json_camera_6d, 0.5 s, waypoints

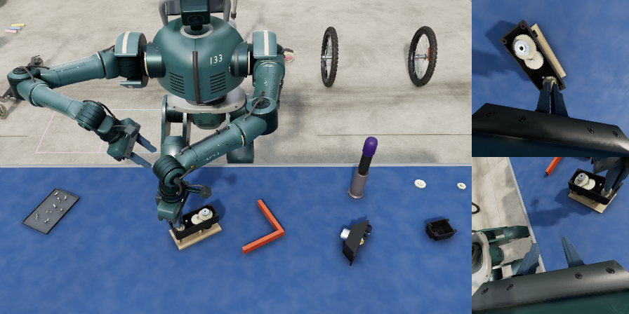R -252 -1 1229, 59 50 63, -17 84 -51, 45. L -159 178 1159, 0 69 72, -27 69 -67, 5. Base. Camera 1035, -1 -69 -72
{"right": {"position": [-0.252, -0.001, 1.229], "rotation": [0.786, -0.197, -0.586, -0.171, 0.842, -0.512], "gripper": 0.045}, "left": {"position": [-0.159, 0.178, 1.159], "rotation": [0.963, 0.190, -0.188, -0.268, 0.694, -0.669], "gripper": 0.005}, "base": [0.000, 0.000, 0.000]}

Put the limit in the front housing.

{"right": {"position": [-0.252, -0.001, 1.229], "rotation": [0.786, -0.197, -0.586, -0.171, 0.842, -0.512], "gripper": 0.045}, "left": {"position": [-0.160, 0.181, 1.162], "rotation": [0.964, 0.190, -0.188, -0.268, 0.693, -0.669], "gripper": 0.004}, "base": [0.000, 0.000, 0.000]}
